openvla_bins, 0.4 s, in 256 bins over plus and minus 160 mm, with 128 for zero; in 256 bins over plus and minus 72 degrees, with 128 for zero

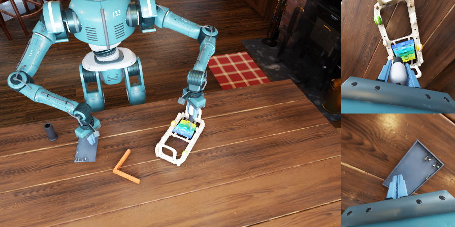R -382 135 1308, -2 69 72, -57 58 -57, 2. L 101 -2 1261, -2 70 72, -55 -61 58, 34. Base. Camera 1074, 2 -69 -72

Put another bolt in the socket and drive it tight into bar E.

128 128 128 128 128 128 0 128 128 128 128 128 128 0 128 128 128
